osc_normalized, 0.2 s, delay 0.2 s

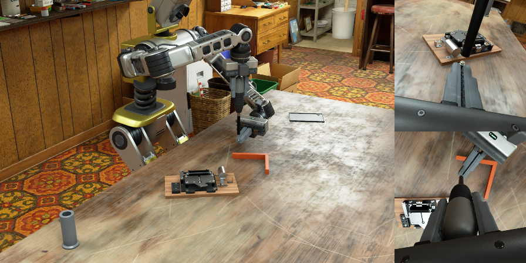R 450 -139 266, -5 4 -100, 67 74 0, 32. L 452 -128 89, 0 -97 -22, -100 0 0, 2. Base. Camera 1278 -1694 853, -50 78 -38, 84 53 -2

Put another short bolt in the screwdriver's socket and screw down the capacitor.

[0.002, 0.001, -0.011, 0.000, 0.000, 0.000, 1.00, 0.000, 0.000, 0.000, 0.000, 0.000, 0.000, 0.99, 0.000, 0.000, 0.000]
